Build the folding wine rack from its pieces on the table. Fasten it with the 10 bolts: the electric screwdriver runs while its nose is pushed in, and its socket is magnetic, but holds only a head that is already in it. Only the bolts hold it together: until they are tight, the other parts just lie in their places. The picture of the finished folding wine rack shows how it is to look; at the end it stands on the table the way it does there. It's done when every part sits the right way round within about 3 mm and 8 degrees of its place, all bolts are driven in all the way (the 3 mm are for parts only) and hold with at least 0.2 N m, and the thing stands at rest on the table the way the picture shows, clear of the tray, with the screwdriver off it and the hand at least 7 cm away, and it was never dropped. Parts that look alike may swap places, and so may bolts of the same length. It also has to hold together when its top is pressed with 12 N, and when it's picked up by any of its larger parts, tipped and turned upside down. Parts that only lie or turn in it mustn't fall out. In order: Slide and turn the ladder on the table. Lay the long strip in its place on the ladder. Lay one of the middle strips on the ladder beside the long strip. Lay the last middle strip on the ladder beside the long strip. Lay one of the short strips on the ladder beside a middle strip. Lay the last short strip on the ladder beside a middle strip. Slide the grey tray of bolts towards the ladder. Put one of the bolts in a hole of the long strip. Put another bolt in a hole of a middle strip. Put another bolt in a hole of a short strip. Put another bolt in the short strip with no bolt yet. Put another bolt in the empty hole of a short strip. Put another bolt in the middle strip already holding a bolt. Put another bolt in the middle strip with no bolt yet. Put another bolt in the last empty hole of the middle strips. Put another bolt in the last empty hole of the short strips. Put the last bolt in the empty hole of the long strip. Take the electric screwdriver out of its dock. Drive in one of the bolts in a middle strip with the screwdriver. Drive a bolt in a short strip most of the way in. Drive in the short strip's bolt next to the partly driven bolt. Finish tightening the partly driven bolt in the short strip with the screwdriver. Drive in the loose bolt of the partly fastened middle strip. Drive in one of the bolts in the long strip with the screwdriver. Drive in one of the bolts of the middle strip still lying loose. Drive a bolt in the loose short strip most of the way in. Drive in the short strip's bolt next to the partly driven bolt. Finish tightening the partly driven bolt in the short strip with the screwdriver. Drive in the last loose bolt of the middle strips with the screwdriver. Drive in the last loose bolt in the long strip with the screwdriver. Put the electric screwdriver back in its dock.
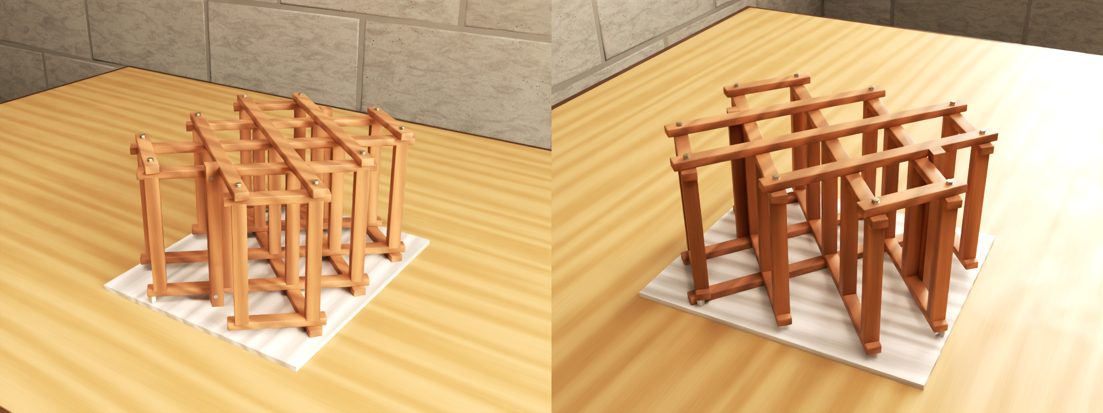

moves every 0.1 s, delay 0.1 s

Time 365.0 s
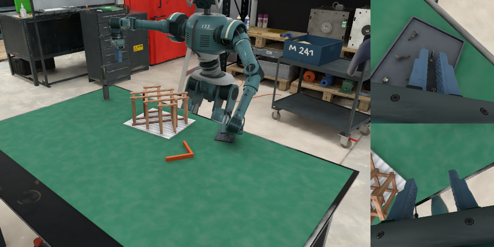C527 R398636728499600499452500588046e408595802 L556706634503559581600501496013e583627639

L500500500
hold
hold
hold
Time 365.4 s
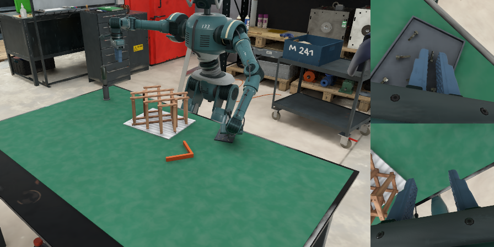C527 R398636728499600499452500588046e408595802 L556706634503559581600501496013e583627639

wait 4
L500501500500500500487
hold
hold
hold
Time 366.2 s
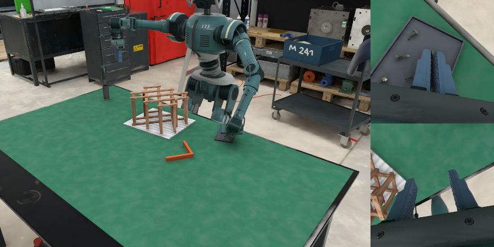C527 R399636728499600499452500588046e408595802 L556707634503559581600501496006e583627639

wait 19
L500500500
L499496500
L498489500499500500500
L494479501495499500500
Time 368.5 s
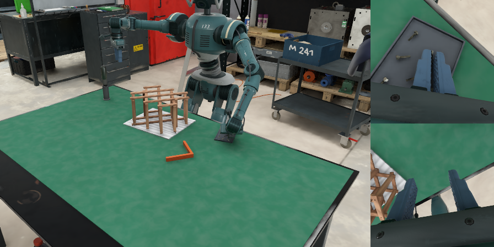C527 R398636728499600499452500588046e408595802 L556705634503559581600501496006e585625639

L489471501492498500500
L484466501488497501500
L481464502485496501500
L480463502484496500500
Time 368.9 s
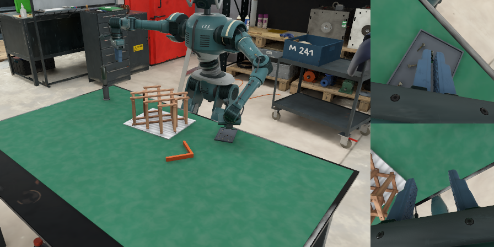C527 R398636728499600499452500588046e408595802 L550692634500571570600501499006e598612639

L479462502483496500500
L479463501483496500500
L479464501483496500500
L479463502484496499500e506483502
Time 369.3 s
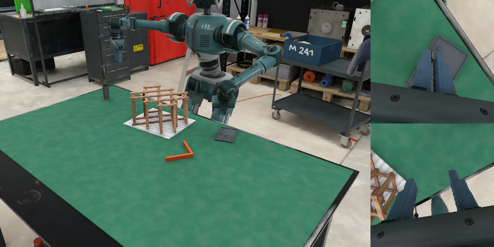C527 R398636728499600499452500588046e408595802 L541676634497587549600501505006e606604642

Re500500500 L479463501484496499500
L478465501483496499500
L476469503483496498500e490489495
Re500499500 L470477504484496498500
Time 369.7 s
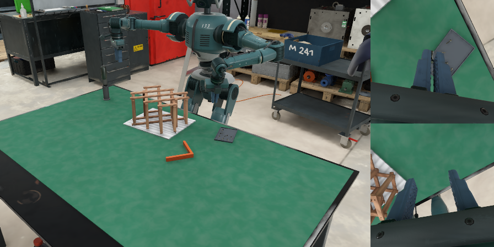C527 R399637728499600499452500588046e407594802 L531660635496597524599501511006e604598641

L465488504484496498500e470492487
L461495505483497498500
L457498506483497498500
L457502507483496498500e447494489
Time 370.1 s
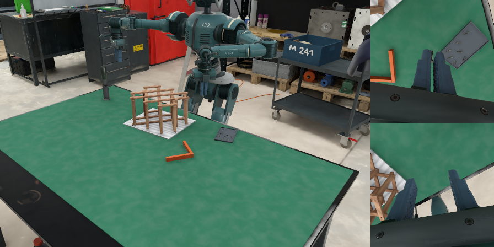C527 R398636728499600499452500588046e407595802 L515655637500600499599501516006e588596634

Re500503500 L457502506483496497500
L458504506483496497500e440496498
L460505506483496497500
L461504506484496497500
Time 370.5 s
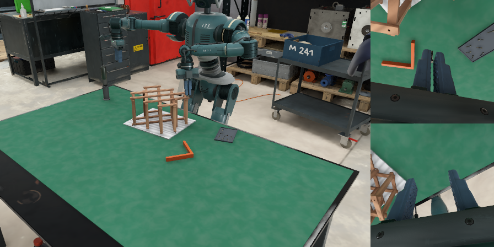C527 R398637727499600499452500588046e407596802 L496657639506596473597500523006e562594633

L464505506486497497500
L473504504489498498500
L484502503493499498500
L493501501497499499500
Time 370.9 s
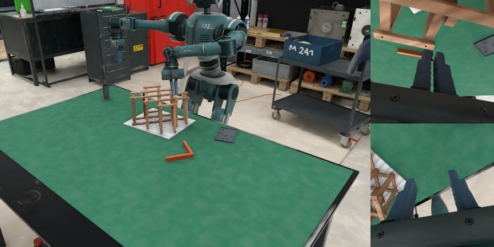C527 R398636728499600499452500588046e407595802 L482659641512589456596501527006e543595637

hold
hold
hold
hold
hold
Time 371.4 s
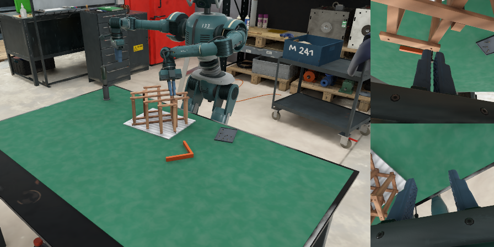C527 R398636728499600499452500588046e407596802 L481659641512588454596501527006e543595638

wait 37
L501501498
L501502497
L501503496500500499500
L501503496
L501503496500500499500
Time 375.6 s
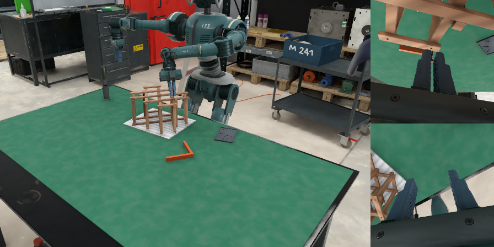C527 R399636728499600499452500588046e407596802 L482659640513588454596500527006e543595637

L502503495501500499500
L502503495501500499500
L501503496500500499500
L501503496
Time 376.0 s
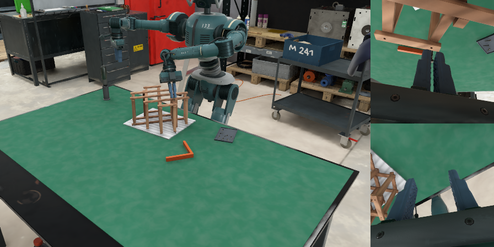C527 R399636728499600499452500588046e407596802 L483661638515588455596498527006e544596637

L501503496500500499500
L501503496
L501503498e500498500
L501503499
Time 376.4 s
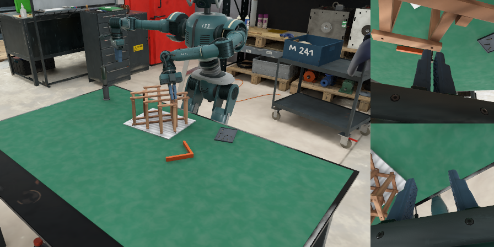C527 R398636728499600499452500588046e407596802 L483662636516588455596497527006e544597637

L500502499
L500503500
hold
L500502500
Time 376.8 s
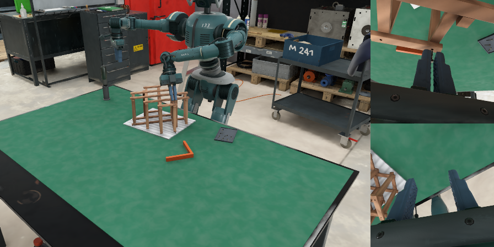C527 R398636728499600499452500588046e407595802 L483664636516588455596497528006e544596637

hold
L500502500
L500503500
L500500500
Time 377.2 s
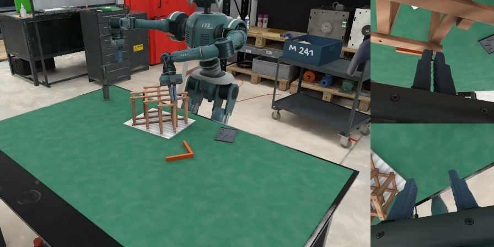C527 R399636728499600499452500588046e407595802 L483664636515588455596497527006e544597637

L500500500
hold
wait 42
L500499501
L500499500
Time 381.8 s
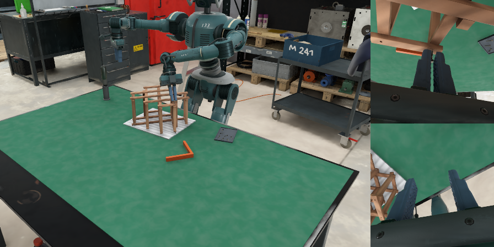C527 R398636728499600499452500588046e407595802 L483664636516588455596497527006e544597637

hold
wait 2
L500501500
hold
L500501500
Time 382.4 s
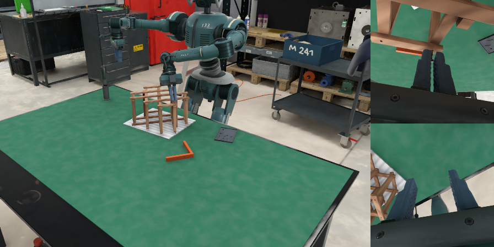C527 R398636728499600499452500588046e407595802 L483664636516588455596497527006e544597637

L500501500
L500502500
hold
L500502500
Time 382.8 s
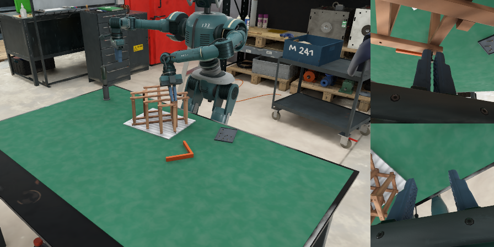C527 R398636728499600499452500588046e407595802 L483664636516588455596497528006e544597637

L500502500
L500503500
hold
L500502500
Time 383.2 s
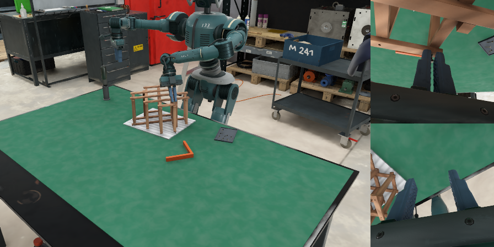C527 R398636728499600499452500588046e407595802 L483666636516588455596497527006e544598637

L500502500
L500502500
L500502500
hold
